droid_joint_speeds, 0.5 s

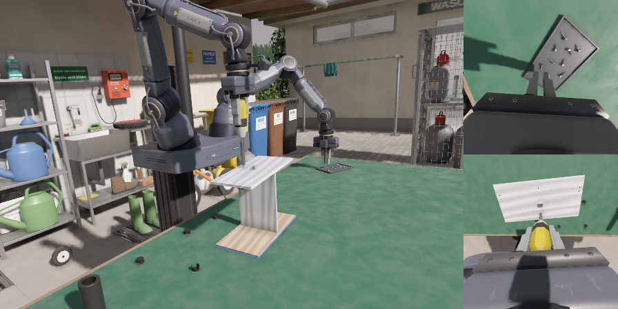R joints -8 16 -1 104 -22 64 12, 420 -217 337, -1 0 -100, 9 -100 0, 33. L joints 59 52 25 90 -56 40 -88, 402 479 39, 0 -3 -100, 100 5 0, 10. Torso joints 595. Base. Camera 929 -908 436, -61 76 -23, 79 61 -7

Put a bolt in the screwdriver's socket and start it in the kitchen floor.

[0.00, 0.01, 0.00, 0.01, 0.00, -0.02, 0.00, 1.00, 0.00, 0.00, 0.00, 0.00, 0.00, 0.00, 0.00, 0.91, 0.000, 0.000, 0.000, 0.000]
